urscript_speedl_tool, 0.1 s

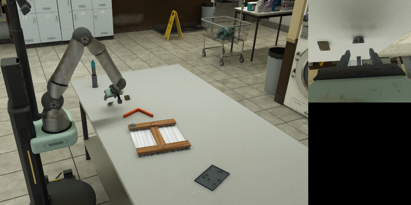R -284 857 1761, -37 71 60, -85 0 -52, 60. Base. Camera 919, 0 45 89, 100 0 0

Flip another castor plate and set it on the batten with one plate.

speedl(in_tool([0.045, -0.004, 0.035, 0.09, -0.59, 0.02]), a=5)
rq_move(113)
set_base([0.000, 0.000, 0.00])
